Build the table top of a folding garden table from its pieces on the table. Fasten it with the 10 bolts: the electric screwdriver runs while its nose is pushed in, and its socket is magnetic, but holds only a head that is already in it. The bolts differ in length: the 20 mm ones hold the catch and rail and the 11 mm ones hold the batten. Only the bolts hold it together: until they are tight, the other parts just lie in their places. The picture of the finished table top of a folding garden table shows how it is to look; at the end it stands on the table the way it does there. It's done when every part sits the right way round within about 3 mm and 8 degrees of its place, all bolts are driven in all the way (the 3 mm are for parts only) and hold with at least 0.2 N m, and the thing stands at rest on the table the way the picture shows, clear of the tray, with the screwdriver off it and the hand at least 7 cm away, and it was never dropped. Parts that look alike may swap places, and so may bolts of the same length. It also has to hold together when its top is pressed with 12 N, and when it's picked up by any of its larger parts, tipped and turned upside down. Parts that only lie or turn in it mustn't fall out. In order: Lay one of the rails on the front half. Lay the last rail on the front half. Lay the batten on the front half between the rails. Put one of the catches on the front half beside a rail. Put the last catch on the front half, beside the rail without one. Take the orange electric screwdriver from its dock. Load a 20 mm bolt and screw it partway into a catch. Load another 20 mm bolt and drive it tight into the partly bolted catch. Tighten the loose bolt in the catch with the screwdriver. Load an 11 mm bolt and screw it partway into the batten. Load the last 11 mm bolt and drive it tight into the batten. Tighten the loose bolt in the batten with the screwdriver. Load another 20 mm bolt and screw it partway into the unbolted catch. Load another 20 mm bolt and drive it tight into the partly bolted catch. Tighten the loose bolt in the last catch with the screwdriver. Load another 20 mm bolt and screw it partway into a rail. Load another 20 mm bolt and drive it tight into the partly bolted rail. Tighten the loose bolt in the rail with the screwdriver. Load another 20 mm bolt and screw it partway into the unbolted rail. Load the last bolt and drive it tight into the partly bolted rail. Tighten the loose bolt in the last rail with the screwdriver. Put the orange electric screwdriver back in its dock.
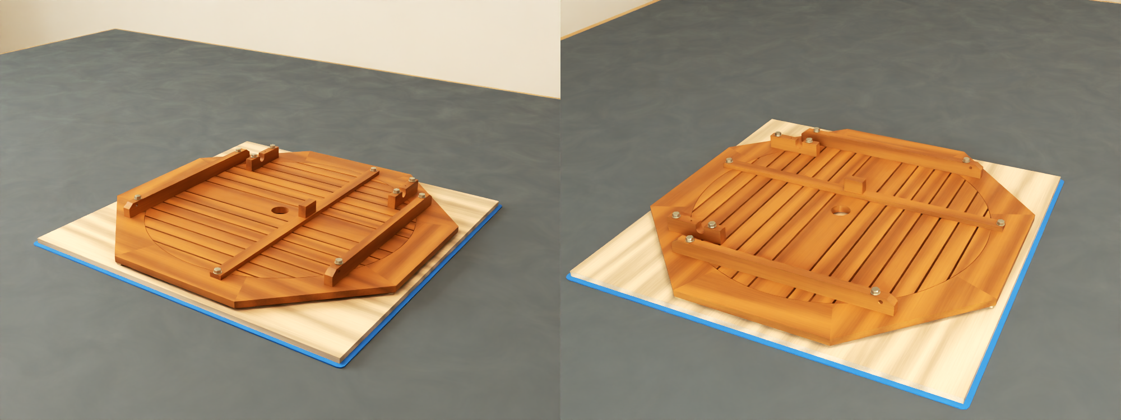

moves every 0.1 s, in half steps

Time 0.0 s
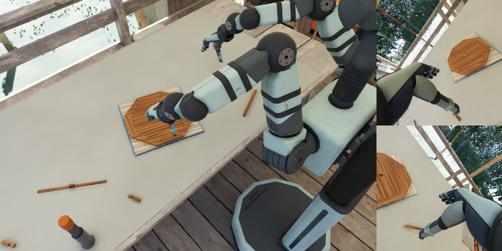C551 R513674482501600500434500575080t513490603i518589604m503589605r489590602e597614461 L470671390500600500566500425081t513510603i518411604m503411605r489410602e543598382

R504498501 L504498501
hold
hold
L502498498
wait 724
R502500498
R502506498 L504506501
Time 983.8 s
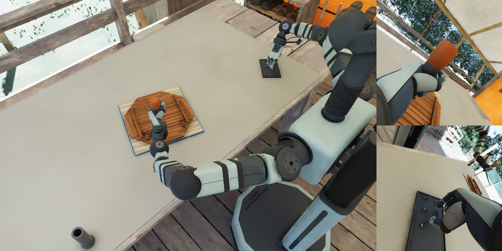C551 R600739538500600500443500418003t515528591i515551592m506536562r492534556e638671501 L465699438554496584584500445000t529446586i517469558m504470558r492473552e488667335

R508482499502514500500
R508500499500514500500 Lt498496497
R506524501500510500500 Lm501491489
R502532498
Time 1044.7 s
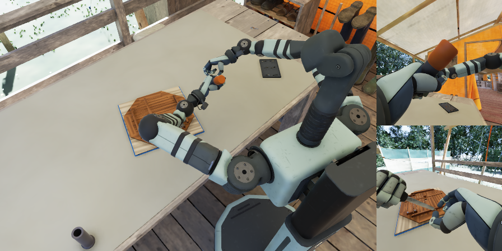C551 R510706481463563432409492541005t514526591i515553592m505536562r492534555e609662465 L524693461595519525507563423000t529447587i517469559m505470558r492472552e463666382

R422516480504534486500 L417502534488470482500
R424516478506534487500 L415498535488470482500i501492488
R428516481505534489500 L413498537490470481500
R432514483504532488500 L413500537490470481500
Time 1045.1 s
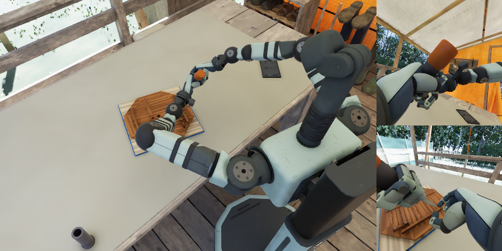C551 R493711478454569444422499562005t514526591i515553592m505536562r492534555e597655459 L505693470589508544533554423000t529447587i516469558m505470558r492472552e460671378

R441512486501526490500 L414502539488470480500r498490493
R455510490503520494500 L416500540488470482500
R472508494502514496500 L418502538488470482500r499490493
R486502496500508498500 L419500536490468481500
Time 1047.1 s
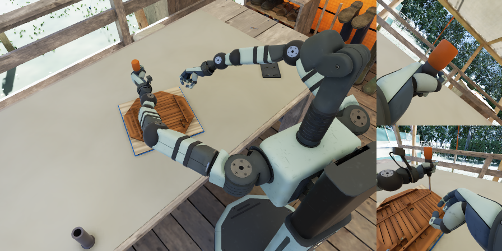C551 R483713477451572451431502572005t514526591i515553592m505536562r492534555e587655454 L436704501531495595595499469000t529447587i516469559m505470558r492472552e463681386

hold
L504496499498500500500m500491489
hold
hold
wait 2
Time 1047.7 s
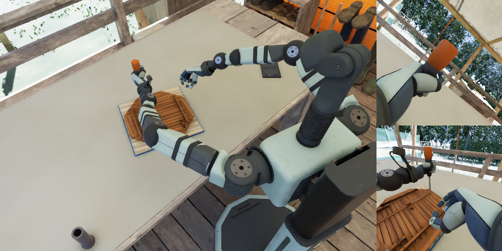C551 R483713477451572451431502572005t514526591i515553592m505536562r492534555e587655454 L436704501531495595595499469000t529447587i516469558m505470558r492472552e463681386

Lm500491489
hold
hold
hold
Li502493488r499490492
hold
hold
hold
hold
Lm499491490
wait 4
Lm501491489
Li501492488
hold
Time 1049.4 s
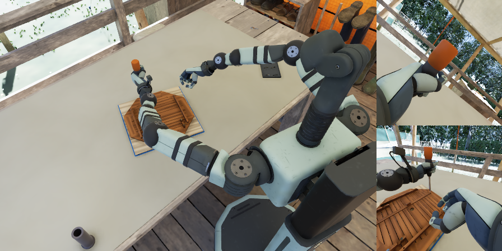C551 R483713477451572451431502572005t514526591i515553592m505536562r492534555e587655454 L436704501531495595595499469000t529447587i517469558m504470558r492472552e463681386

hold
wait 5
Lm500491490r499490493
hold
hold
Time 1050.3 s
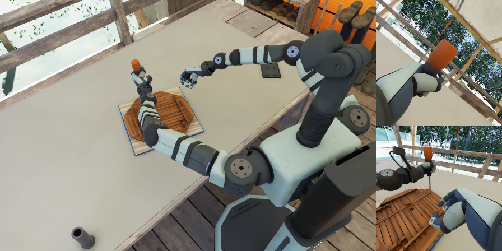C551 R483713477451572451431502572005t514526591i515553592m505536562r492534555e587655454 L436704501531495595595499469000t529447587i517469558m505470558r492472553e463681386

hold
hold
L504498499
L504500499
L504502499
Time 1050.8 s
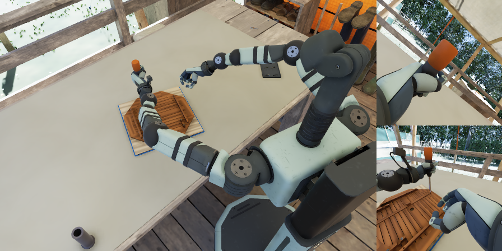C551 R483713477451572451431502572005t514526591i515553592m505536562r492534555e587655454 L436704501531495595595499469000t529447587i517469558m505470558r492472553e463681386

L504502499
L506502499
hold
L504498499
hold
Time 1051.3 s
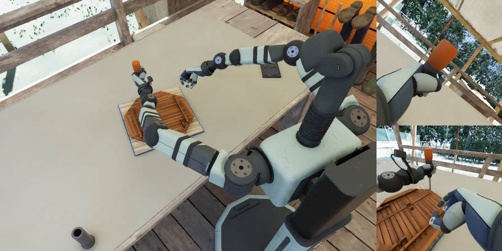C551 R483713477450572451431502572005t514526591i515553592m505536562r492534555e587655454 L437705501531495595595499469000t529447587i517469558m505470558r492472553e464682387

L504498499
hold
Lr500490492
Lm500491489
L504500499
hold
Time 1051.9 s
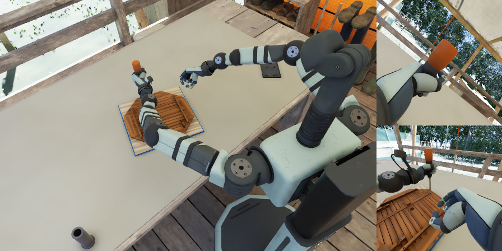C551 R483713477450572451431502572005t514526591i515553592m505536562r492534555e587655454 L437705501531495595595499469000t529447587i517469558m505470558r493472552e464682387

L502496498r499490492
L502496498
hold
hold
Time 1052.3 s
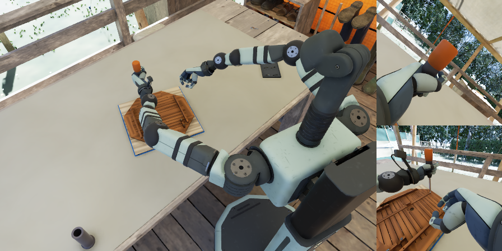C551 R483713477451572451431502572005t514526591i515553592m505536562r492534555e587655454 L437706501531496595595499469000t529447587i517469558m505470558r492472552e464682387

L504494497
hold
hold
hold
hold
hold
hold
Li501492489
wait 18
Li502492488
Lr499490493
hold
hold
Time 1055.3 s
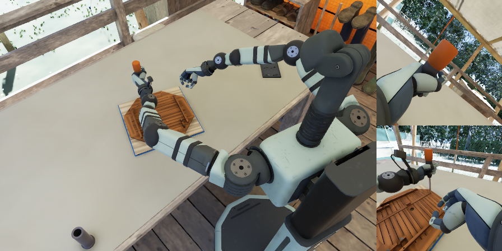C551 R483713477451572451431502572005t514526591i515553592m505536562r492534555e587655454 L437705501531495595595499469000t529447587i517469559m505470558r492472552e464682387

hold
hold
hold
hold
L502494498r499490492
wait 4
L504498499
hold
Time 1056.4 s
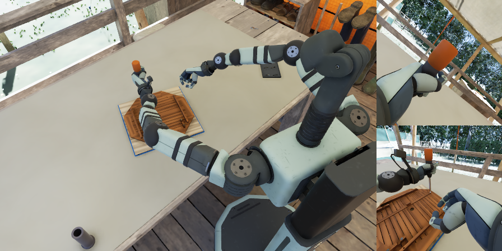C551 R483713477451572451431502572005t514526591i515553592m505536562r492534555e587655454 L437705501531495595595499469000t529447587i517469559m505470558r492472552e464682387

Li501492488
hold
hold
L502498498
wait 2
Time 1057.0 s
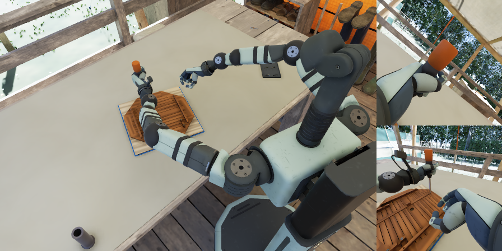C551 R483713477451572451431502572005t514526591i515553592m505536562r492534555e587655454 L437706501531495595595499469000t529447587i517469559m504470558r492472552e464682387

Lm501491490
hold
hold
hold
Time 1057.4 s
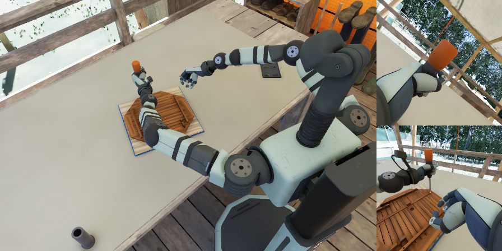C551 R483713477451572451431502572005t514526591i515553592m505536562r492534555e587655454 L437706501531495595595499469000t529447587i517469559m505470558r492472552e464682387

hold
hold
hold
Lm500491489
